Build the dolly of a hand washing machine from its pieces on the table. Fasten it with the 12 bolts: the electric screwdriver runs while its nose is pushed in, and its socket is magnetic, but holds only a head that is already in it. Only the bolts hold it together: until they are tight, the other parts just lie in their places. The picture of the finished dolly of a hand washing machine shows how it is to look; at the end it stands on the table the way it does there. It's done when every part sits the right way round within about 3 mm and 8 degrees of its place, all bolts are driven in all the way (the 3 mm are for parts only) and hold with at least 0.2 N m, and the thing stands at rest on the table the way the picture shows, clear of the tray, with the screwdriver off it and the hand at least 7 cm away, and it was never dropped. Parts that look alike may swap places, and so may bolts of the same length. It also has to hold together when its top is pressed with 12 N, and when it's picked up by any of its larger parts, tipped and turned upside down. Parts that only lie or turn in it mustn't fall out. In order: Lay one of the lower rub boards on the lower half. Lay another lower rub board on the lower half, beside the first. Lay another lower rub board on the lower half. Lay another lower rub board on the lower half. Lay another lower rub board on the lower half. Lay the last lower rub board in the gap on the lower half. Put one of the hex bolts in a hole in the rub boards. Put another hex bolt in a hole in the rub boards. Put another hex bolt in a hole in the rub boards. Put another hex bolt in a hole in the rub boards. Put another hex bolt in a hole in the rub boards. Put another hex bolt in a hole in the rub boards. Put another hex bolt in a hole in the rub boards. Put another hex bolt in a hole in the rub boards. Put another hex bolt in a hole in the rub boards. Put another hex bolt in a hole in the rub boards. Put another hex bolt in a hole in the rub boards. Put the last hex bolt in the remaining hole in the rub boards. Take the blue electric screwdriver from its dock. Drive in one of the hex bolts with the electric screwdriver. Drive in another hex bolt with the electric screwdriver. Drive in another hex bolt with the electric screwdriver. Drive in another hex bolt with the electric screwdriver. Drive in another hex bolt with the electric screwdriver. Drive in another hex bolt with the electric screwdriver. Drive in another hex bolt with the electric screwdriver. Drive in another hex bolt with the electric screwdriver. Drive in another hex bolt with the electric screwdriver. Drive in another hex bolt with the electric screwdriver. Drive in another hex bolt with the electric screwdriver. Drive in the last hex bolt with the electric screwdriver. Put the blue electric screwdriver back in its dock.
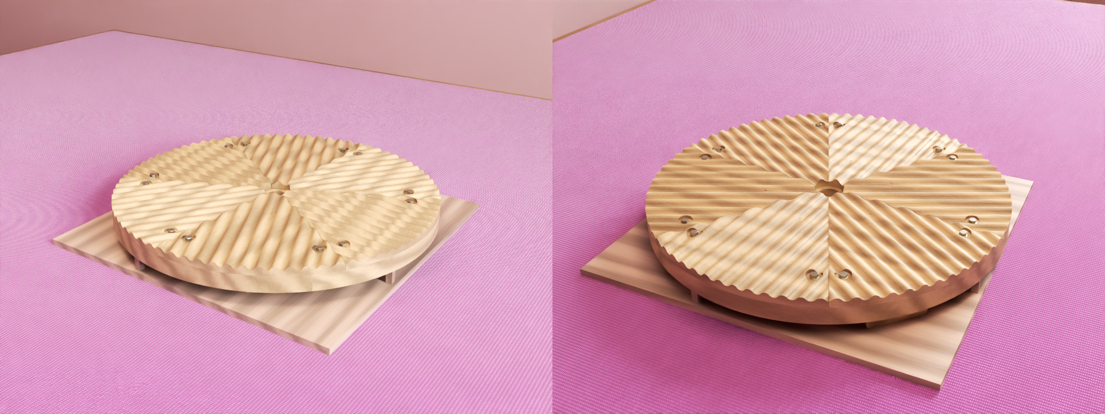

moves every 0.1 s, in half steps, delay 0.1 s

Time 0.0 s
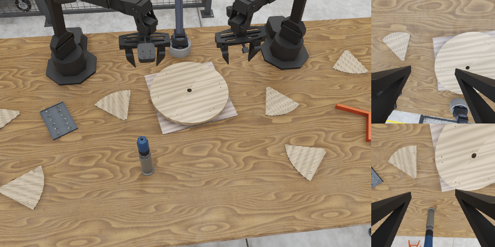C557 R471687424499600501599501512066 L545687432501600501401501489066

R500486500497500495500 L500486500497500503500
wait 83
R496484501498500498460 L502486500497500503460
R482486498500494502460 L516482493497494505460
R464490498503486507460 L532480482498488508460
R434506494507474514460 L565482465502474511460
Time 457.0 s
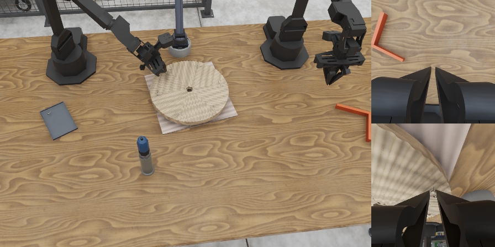C557 R486732463551581527466491594010 L626702421496599484401495490006

R454440400515540515500
R439454385518546520500
R428470378521550525500
R419478381523554527500
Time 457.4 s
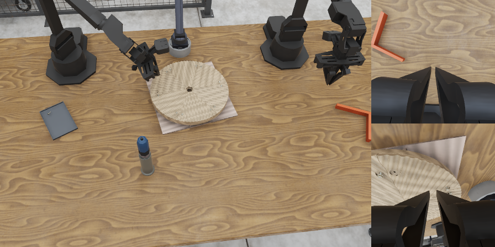C557 R477726448547585525489478597010 L626702421496599484401495490006

R412480385523554527500
R406484392523556527500
R397490396525556528500
R392496403525558528500
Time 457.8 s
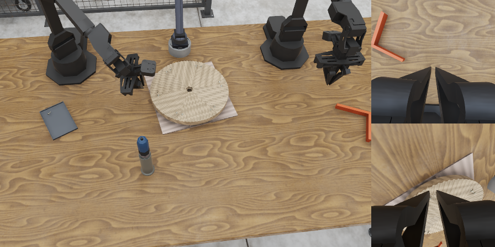C557 R463725431540589523525465590010 L626702421496599484401495490006

R386500412525558528500
R382504420525560528500
R377504427527560526500
R371506432527560526500
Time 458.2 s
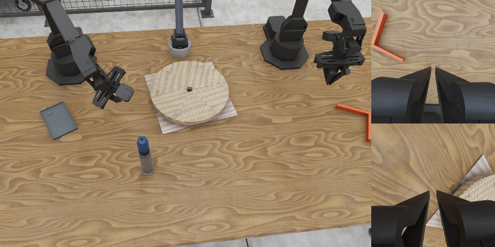C557 R444727417533591525559459570010 L626702421496599484401495490006

R367506441529562527500
R365508451529562529500
R365510463529562529500
R363512473531562527500
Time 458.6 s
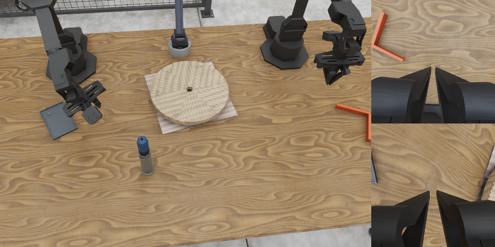C557 R425729409529591529582461542010 L626702421496599484401495490006

R362516485531562527500
R360518495531564527500
R358522505533564527500
R360526513533562527500
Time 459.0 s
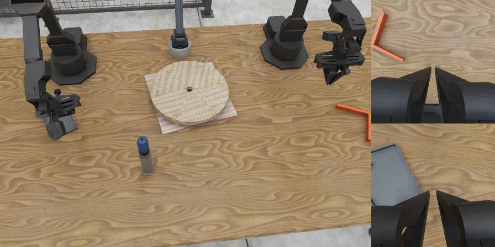C557 R401733407526589537596473498010 L626702421496599484401495490006

R368532525535560526500
R386534529532554523500
R413532526527542518500
R441526520518528512500
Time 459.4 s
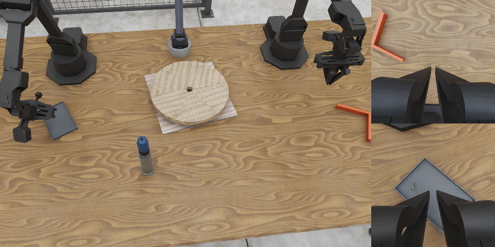C557 R380738410528585545592490462010 L626702421496599484401495490006

R469514512
R487506505503506503500
hold
hold
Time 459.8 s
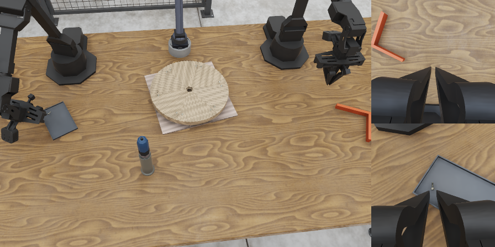C557 R375741412529583547588496453010 L626702421496599484401495490006

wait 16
R498498500
R502496500496502501500
R505496505494502501500
R508500510
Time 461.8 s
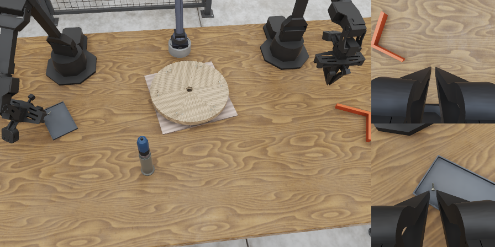C557 R375742413529583548588496453010 L626702421496599484401495490006

R509504514494502499500
R509512514496502499500
R508518512498500500500
R505516505
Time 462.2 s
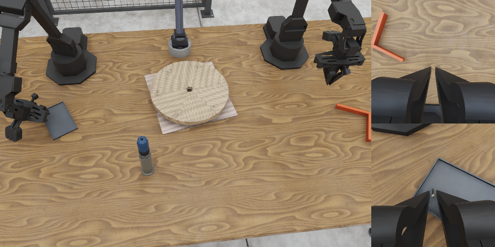C557 R376744416530583547588496452010 L626702421496599484401495490006

R504514501500500500500
R502512500
hold
hold
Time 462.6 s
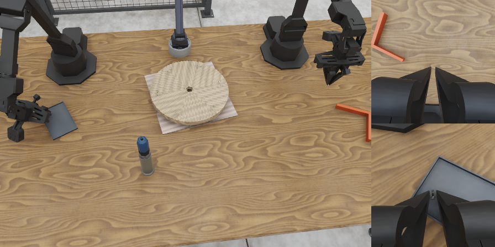C557 R376746416530583547588496452010 L626702421496599484401495490006

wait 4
R500500498498500500490
hold
hold
hold
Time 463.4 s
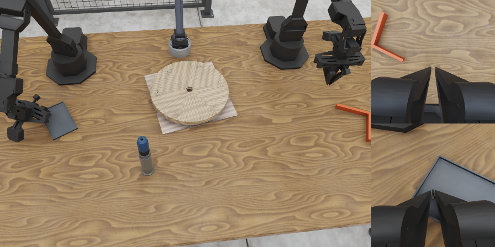C557 R376746416530583547588496452006 L626702421496599484401495490006

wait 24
R503498497
R502484492496498501500
R503466486493496505500
R520446476489490514500
R542430464483482523500
R577426455475472531500
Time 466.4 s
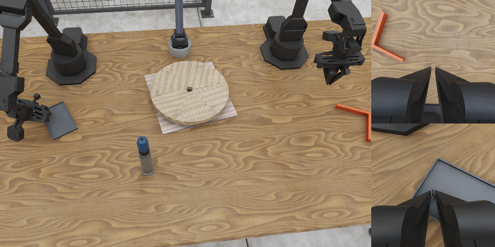C557 R378742415524585547589500455006 L626702421496599484401495490006

R605428451467462538500
R621436450459458538500
R628444456454456535500
R629456468451456528500
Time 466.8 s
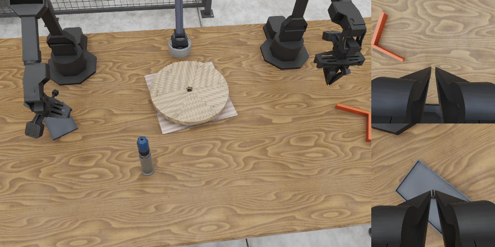C557 R393735410500593538595512470006 L626702421496599484401495490006

R631462481450456522500
R635464490448456514500
R639464501447456507500
R641464511447456499500
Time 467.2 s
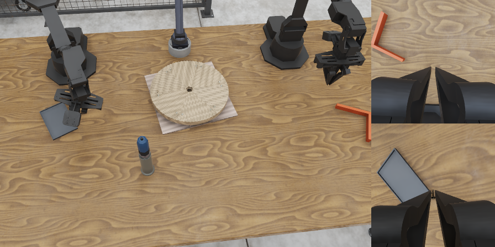C557 R417731408480598508598520492006 L626702421496599484401495490006

R641468522448458493500
R641470530452458486500
R639472540455458480500
R636476551458456477500
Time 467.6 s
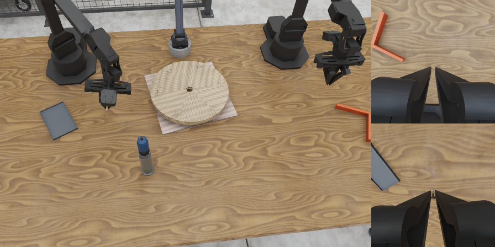C557 R440728413486597480598516509006 L626702421496599484401495490006

R632480561461456471500
R630486571466456468500
R627490578470456467500
R617502584476456466500
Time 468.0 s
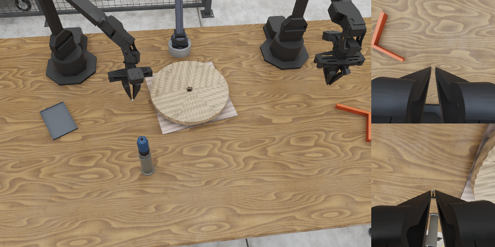C557 R460729424506592462595506530006 L626702421496599484401495490006

R603510585482458470500
R579514572489466475500
R556514553493476484500
R533510529496486491500
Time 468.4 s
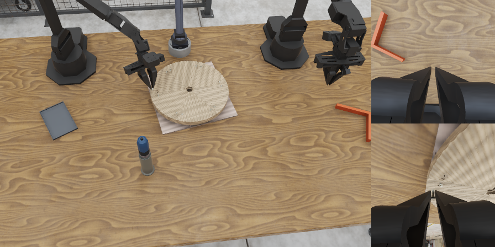C557 R474731436526587458588496547006 L626702421496599484401495490006

R517504514497492495500
R507498504
hold
hold
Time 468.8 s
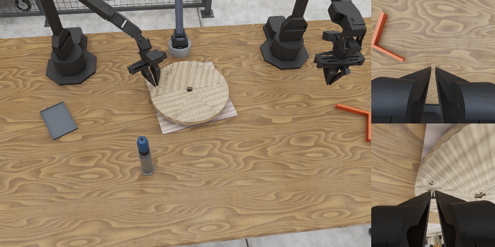C557 R475732438529586458586495550006 L626702421496599484401495490006

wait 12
R504498499
R502502498
R502508498
R501514496
R503516497498498500500
